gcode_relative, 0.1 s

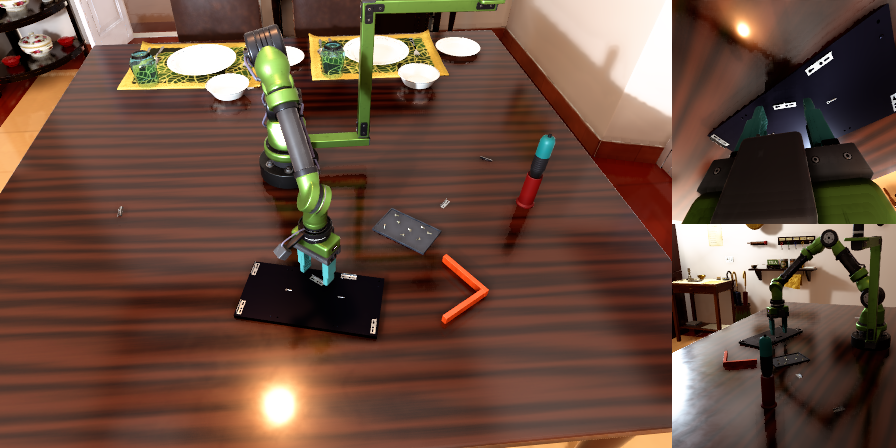R 425 56 42, 0 0 -100, 65 76 0, 54. Camera 1111 41 865, -71 6 -70, 9 100 0

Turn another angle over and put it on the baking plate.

G91 G1 X0.1 Y-0.6 Z0.6
